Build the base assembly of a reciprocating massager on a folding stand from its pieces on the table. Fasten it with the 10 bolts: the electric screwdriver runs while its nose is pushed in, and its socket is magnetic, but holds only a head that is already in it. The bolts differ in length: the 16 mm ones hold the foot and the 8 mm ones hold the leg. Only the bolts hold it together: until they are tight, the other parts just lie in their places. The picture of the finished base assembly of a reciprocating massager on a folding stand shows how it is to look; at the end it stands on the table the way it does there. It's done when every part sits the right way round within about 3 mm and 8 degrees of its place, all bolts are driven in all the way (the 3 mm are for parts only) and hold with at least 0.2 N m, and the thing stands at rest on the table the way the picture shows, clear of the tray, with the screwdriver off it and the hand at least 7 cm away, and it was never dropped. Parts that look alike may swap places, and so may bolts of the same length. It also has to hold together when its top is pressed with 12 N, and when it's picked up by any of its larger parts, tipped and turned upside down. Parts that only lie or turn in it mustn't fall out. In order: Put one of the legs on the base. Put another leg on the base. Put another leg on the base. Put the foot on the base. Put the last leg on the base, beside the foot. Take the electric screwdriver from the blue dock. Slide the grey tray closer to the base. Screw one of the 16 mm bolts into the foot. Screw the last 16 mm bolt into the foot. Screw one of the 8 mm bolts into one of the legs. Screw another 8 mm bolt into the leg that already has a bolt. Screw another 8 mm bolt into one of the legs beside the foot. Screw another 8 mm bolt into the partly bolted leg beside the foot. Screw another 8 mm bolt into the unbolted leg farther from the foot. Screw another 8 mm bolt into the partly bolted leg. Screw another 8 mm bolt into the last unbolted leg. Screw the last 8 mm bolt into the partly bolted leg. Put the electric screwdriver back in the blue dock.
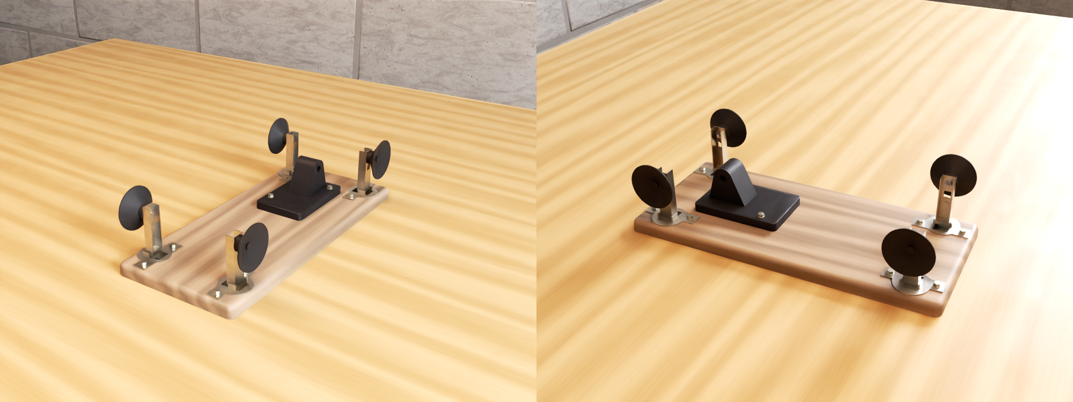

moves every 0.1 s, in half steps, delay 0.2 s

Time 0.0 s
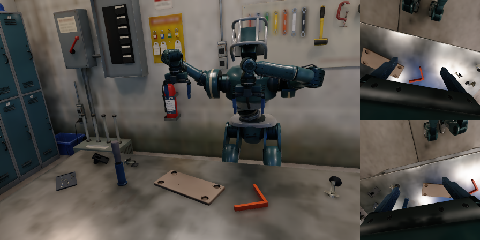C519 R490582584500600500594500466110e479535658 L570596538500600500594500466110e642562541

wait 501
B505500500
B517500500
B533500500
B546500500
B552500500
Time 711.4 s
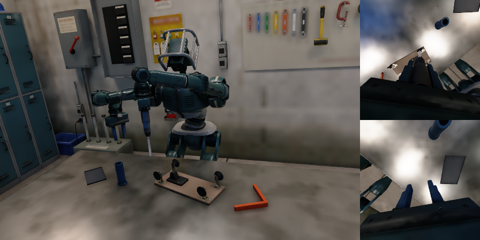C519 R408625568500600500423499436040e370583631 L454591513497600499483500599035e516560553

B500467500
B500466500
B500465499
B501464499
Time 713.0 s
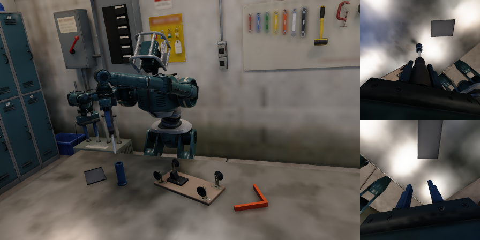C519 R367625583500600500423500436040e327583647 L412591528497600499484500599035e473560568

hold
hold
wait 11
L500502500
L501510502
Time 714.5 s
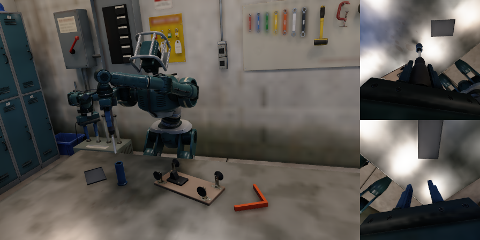C519 R367625583500600500423500436040e327583646 L412591528497600499484500599035e473560568

L503522500
L503534497
L503546497
L503554497
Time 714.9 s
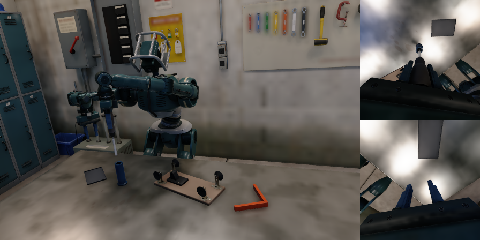C519 R367625583500600500423500436040e327583646 L412595528497600499484500599035e475561566

L504560499
L503564500
L502566499
L502570499
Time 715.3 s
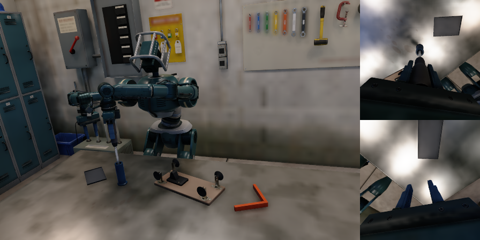C519 R367625583500600500423500436040e327583647 L413608527497600499483500599035e480567562

L501566502
L500554503
L498538501
L498528501
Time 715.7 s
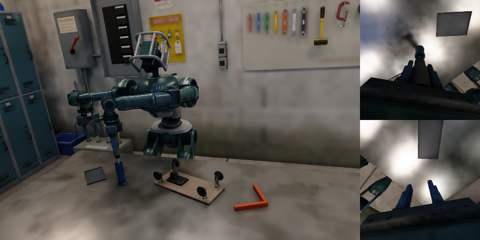C519 R367625583500600500423500436040e327583647 L413623527497600499484500599035e483574560

L498522501
L498520501
L498514501
L500508500
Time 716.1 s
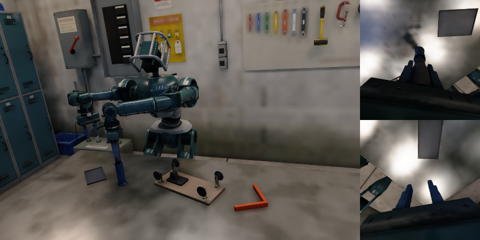C519 R367625583500600500423500436040e327583646 L413630527497600499483500599035e483579559

L500506500
hold
hold
hold
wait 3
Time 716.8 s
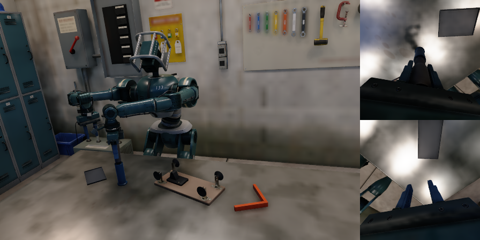C519 R367625583500600499423499436040e327583646 L413631527497600499484500599035e483579559

L500508500500500500527
hold
L500504500
hold
hold
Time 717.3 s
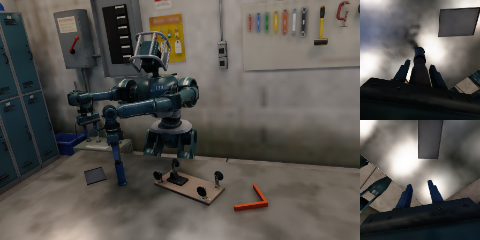C519 R367625583500600500423500436040e327583646 L413632527497600499484500599058e483579559

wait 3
L500498500
L500490500
L500478500
L500460500
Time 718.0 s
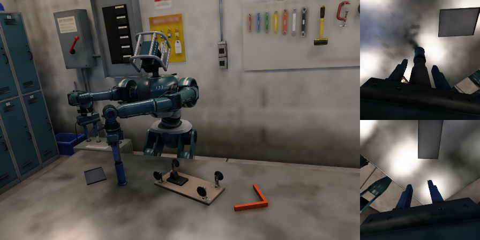C519 R367625583500600500423500436040e327583646 L413632527497600499483500599062e483579559

L500446500
L500438500
L499436498
L499438498
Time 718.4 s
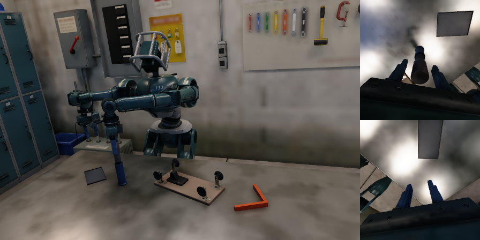C519 R367625583500600500423500436040e327583646 L413622527497600499484500599062e483575559

L502442499
L502458499
L500474500
L498488501
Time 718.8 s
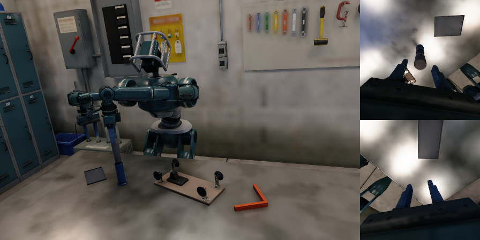C519 R367625583500600500423500436040e327583646 L413609527497600499483500599062e481569561

hold
L500500500
hold
hold
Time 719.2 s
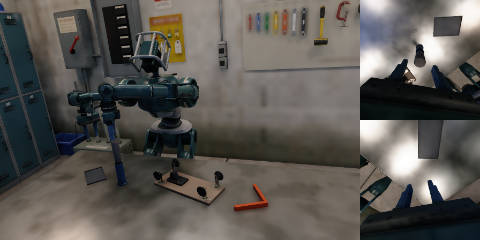C519 R367625583500600500423500436040e327583646 L413606527497600499484500599062e480567562

hold
hold
hold
hold
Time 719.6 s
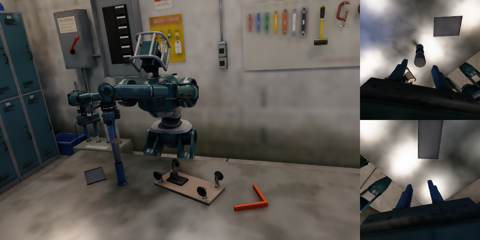C519 R367625583500600500423500436040e327583646 L413606527497600499484500599062e480567562

hold
hold
hold
hold
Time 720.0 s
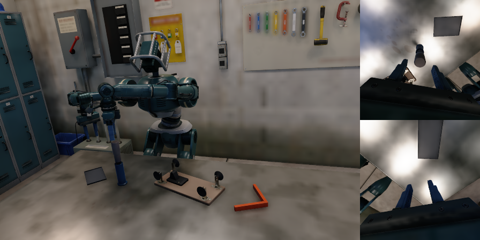C519 R367625583500600500423500436040e327583646 L413606527497600499483500599062e480567562

done
